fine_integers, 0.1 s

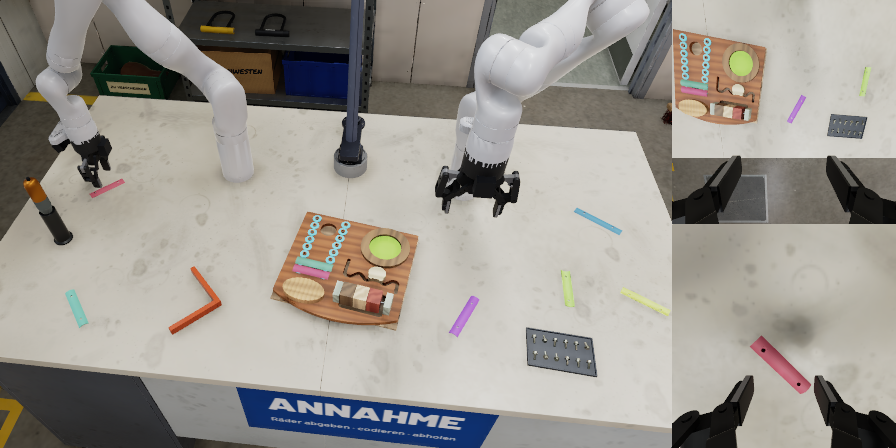R 167 -693 57, 0 0 -100, -100 -4 0, 64. L 473 268 355, 0 0 -100, 0 100 0, 85. Camera 1191 87 1103, -65 -7 -75, -11 99 0
16670,-69346,5689,22629,-21716,-19,6430,47276,26829,35544,-17,31404,0,8539

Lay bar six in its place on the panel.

16677,-69337,5487,22632,-21714,-18,6431,47280,26825,35547,-15,31404,0,8539
